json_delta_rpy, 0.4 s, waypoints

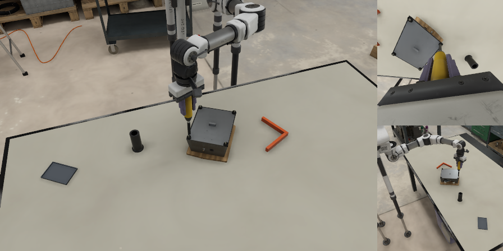R 781 -326 244, 0 1 -100, 34 -94 -1, 30. Base. Camera 1526 -526 954, -67 18 -72, 30 95 -4

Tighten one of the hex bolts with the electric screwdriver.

{"arm": {"position": {"x": -3.8, "y": -2.0, "z": -2.9}, "rotation": {"roll": 0.0, "pitch": 0.1, "yaw": 0.0}, "grip": 0.18}, "base": {"forward": 0.0, "left": -0.1, "turn_left": 0.0}}
